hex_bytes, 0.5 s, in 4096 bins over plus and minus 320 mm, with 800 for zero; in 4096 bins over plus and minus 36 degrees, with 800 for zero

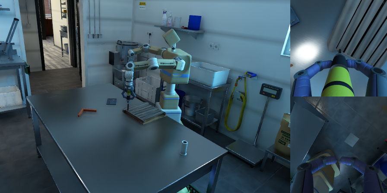R -150 803 2718, -1 100 0, 34 0 94, 6, tips 0 -12 131, 0 11 131. L -100 746 1784, -1 100 8, 95 3 -32, 24, tips 0 22 129, 0 -19 129. Base. Camera 894, 3 37 93, 100 -7 0

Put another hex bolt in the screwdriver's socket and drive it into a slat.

7FF803800800800800F3A80080080080080080080380981C800800800ECB8008008008007FD808800800800
